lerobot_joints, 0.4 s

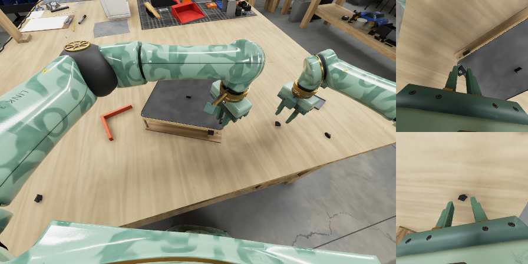R joints 83 43 -81 78 -133 101 55, 577 -291 814, 0 0 -100, -77 -63 0, 40. L joints 95 2 -90 86 116 -114 -110, 479 -44 890, 9 7 -99, 78 62 11, 20. Torso joints 257. Base. Camera 171 6 1278, 54 5 -84, 9 -100 0
{"right_j1.pos": 82.7, "right_j2.pos": 42.8, "right_j3.pos": -80.9, "right_j4.pos": 78.3, "right_j5.pos": -133.3, "right_j6.pos": 100.6, "right_j7.pos": 54.7, "right_grip.pos": 36, "left_j1.pos": 95.2, "left_j2.pos": 2.4, "left_j3.pos": -89.8, "left_j4.pos": 86.3, "left_j5.pos": 116.2, "left_j6.pos": -113.6, "left_j7.pos": -110.2, "left_grip.pos": 18, "t1.pos": 256.6, "forward.pos": 0.0, "left.pos": 0.0, "turn_left.pos": 0.0}

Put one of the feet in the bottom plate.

{"right_j1.pos": 82.7, "right_j2.pos": 42.8, "right_j3.pos": -80.9, "right_j4.pos": 78.3, "right_j5.pos": -133.3, "right_j6.pos": 100.6, "right_j7.pos": 54.7, "right_grip.pos": 36, "left_j1.pos": 93.9, "left_j2.pos": 2.1, "left_j3.pos": -90.2, "left_j4.pos": 86.1, "left_j5.pos": 114.2, "left_j6.pos": -112.8, "left_j7.pos": -110.4, "left_grip.pos": 16, "t1.pos": 256.6, "forward.pos": 0.0, "left.pos": 0.0, "turn_left.pos": 0.0}
